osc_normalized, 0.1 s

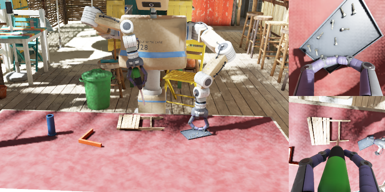R 347 -64 265, 0 20 -98, 0 98 20, 28, tips 0 -23 146, 0 22 146. L 381 271 0, 0 0 -100, -25 -97 0, 0, tips 0 7 129, 0 -7 129. Base. Camera 1936 49 828, -93 -5 -37, -5 100 0

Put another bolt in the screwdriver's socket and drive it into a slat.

[0.000, 0.000, 0.000, 0.000, 0.000, 0.000, 0.79, 0.000, 0.000, 0.000, 0.000, 0.000, 0.000, 0.000, 0.000, 0.000, 0.000, 0.000, 0.000, 1.00, 0.000, 0.000, 0.000, 0.000, 0.009, -0.006, 0.000, 0.000, 0.000]
